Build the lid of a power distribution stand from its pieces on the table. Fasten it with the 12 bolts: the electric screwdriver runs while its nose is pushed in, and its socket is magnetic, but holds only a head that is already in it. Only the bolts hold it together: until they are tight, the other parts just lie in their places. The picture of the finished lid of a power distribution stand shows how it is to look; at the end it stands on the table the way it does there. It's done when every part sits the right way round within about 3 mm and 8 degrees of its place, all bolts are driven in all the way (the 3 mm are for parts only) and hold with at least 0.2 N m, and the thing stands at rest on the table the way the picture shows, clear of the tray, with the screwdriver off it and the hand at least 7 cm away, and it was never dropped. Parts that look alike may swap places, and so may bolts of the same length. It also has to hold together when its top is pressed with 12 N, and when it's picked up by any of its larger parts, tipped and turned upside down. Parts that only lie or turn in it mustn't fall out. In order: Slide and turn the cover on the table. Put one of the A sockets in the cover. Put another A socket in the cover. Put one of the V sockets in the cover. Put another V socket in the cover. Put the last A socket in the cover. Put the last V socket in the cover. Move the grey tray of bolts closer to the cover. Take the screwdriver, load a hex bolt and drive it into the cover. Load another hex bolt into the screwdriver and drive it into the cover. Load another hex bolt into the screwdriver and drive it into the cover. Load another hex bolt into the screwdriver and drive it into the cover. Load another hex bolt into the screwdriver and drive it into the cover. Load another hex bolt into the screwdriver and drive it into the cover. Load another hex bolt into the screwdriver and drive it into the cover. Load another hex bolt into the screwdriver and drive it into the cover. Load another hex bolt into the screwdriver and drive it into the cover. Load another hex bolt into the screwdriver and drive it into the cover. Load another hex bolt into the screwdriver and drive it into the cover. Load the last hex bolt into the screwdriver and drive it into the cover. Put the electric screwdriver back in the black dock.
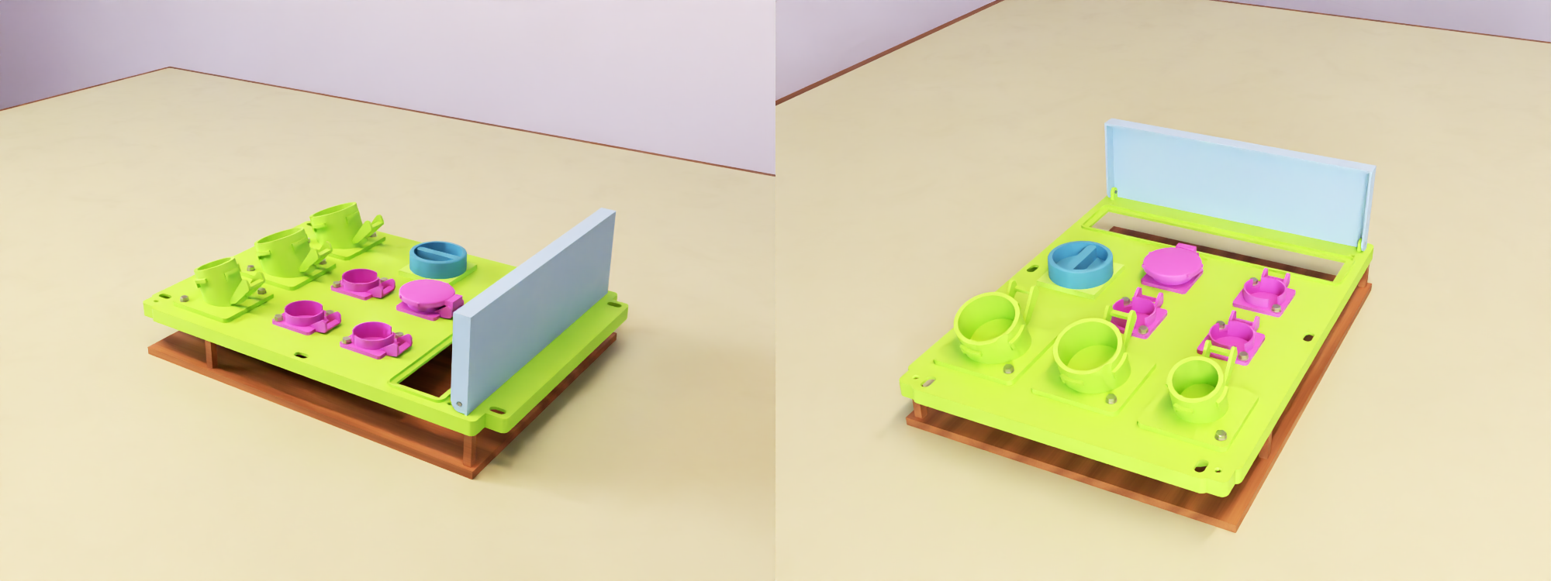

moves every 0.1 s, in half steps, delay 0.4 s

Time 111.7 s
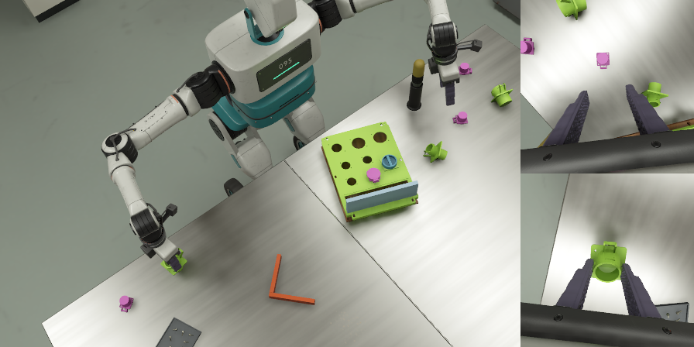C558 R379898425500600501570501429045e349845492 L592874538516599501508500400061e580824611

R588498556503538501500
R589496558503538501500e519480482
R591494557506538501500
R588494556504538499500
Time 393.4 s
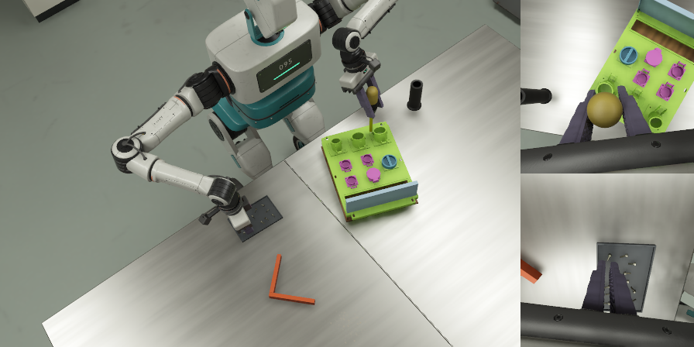C558 R434909453511599506459499591008e359838482 L536871525529592476436500423035e565799598

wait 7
R500506500 L500498500
R497514499500496500500 L502498499
R497520499500494500500 L503500498
R498518501
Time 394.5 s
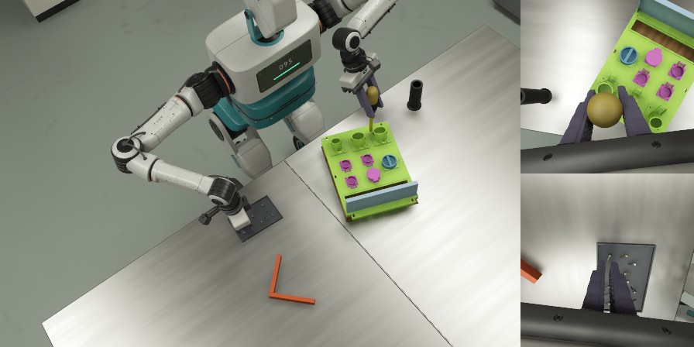C558 R434909453511599506459499591008e359838482 L536870525529592476436500423035e565799598

R498512501500500500492 L500502500
L501502502
L501504502
R500502500500500500500 L500502500
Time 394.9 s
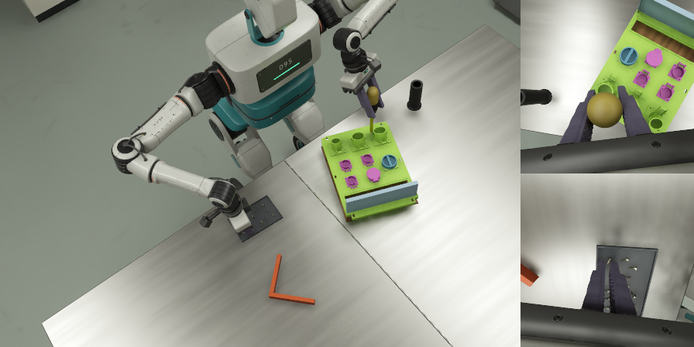C558 R433912453511599506456499590008e359839482 L537871525529593476436500423035e565800598

L500500500
L500500500
hold
hold
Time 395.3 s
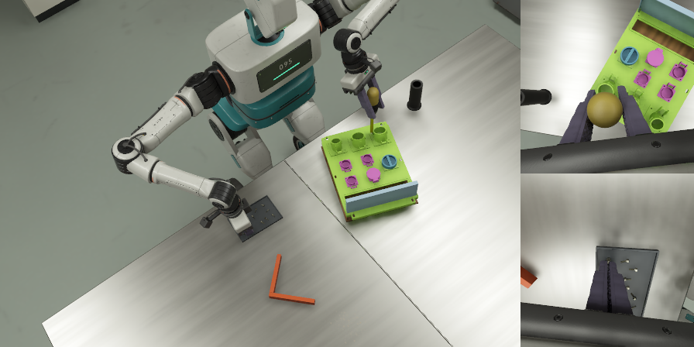C558 R433913453511599506457499590002e359839482 L537872525529592476436500423035e566800598

hold
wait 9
R500500500
R502486503500496500500 L497504499
R506468506501488497500 L497510499
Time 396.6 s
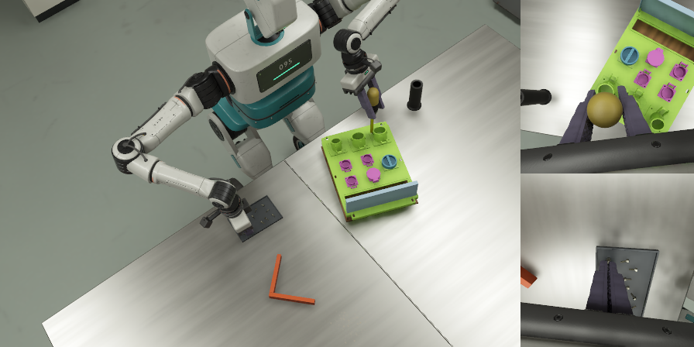C558 R433913453511599506457499590002e359839482 L537872525529592476436500423035e566800598

R518464509500468493500 L498514501
R532472515501446490500 L500514500
R541482521500428486500 L500514500
R548488525498416479500
R551490529498412475500e518490488 L501510502
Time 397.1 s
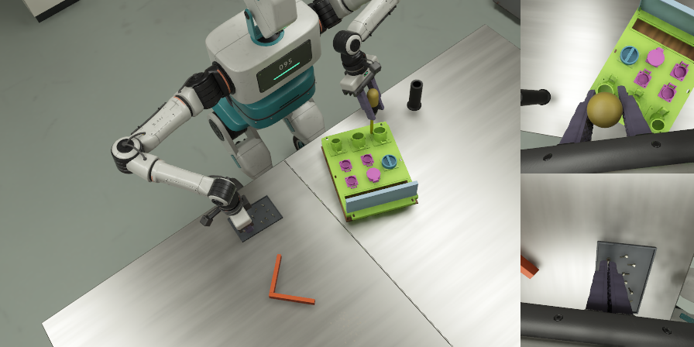C558 R434908454512599507450500587002e359838482 L537873525530592476436500423035e566800597

R552490528497412473500
R552490528493414471500 L501510502
R551490529491414468500 L498512501
R551488529489414466500
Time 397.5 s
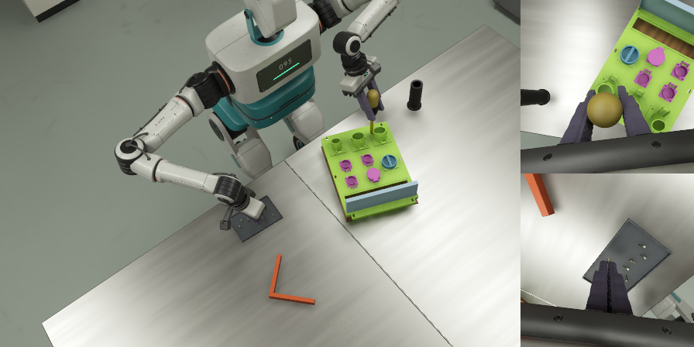C558 R444905459519597515412510546002e362837480 L537874525530592476436500423035e566801597

R551488526488416465500e521498488 L497510499
R551490526486416461500
R549488527485418460500 L499510498
R549490527482420459500 L501508497
